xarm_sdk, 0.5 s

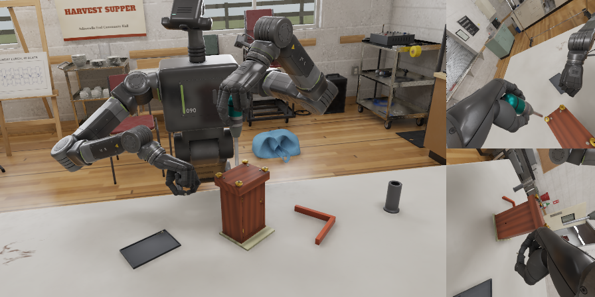R 449 -85 129, 45 11 -89, 12 98 18, 0, tips 18 41 106, 19 53 108, 7 45 62, -10 43 56, -22 42 51. L 530 53 382, 2 -4 -100, -50 86 -4, 28, tips 15 -26 124, 23 -68 125, 6 -69 125, -10 -43 56, -22 -42 51. Base. Camera 1331 -71 654, -91 10 -40, 13 99 -5
right.set_servo_cartesian([448.8, -85.5, 129.1, 168.5, 25.4, 167.9])
right.set_gripper_position(0)
right.move_thumb(17.8, 40.7, 105.7)
right.move_index(19.0, 53.2, 107.5)
right.move_middle(6.6, 45.2, 62.3)
right.move_ring(-9.9, 42.8, 56.0)
right.move_little(-21.8, 42.1, 50.9)
left.set_servo_cartesian([529.7, 53.4, 381.6, -177.6, 0.0, -149.7])
left.set_gripper_position(244)
left.move_thumb(15.0, -26.3, 123.9)
left.move_index(23.0, -68.5, 124.9)
left.move_middle(6.0, -69.2, 124.9)
left.move_ring(-10.1, -42.8, 55.6)
left.move_little(-21.8, -41.6, 51.1)
base.move(0.0, 0.0, 0.0)

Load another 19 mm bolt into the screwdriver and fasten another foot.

right.set_servo_cartesian([433.9, -32.4, 175.3, 165.4, 43.5, 174.6])
right.move_thumb(18.8, 45.6, 103.3)
right.move_index(20.0, 47.6, 104.2)
right.move_ring(-10.0, 42.9, 55.7)
right.move_little(-21.4, 42.1, 50.9)
left.set_servo_cartesian([529.3, 53.4, 382.7, -177.5, 0.0, -149.7])
left.set_gripper_position(108)
left.move_thumb(16.4, -41.9, 119.5)
left.move_index(22.0, -61.1, 123.2)
left.move_middle(6.0, -61.3, 121.9)
left.move_ring(-10.6, -42.2, 55.9)
left.move_little(-21.4, -41.6, 51.2)
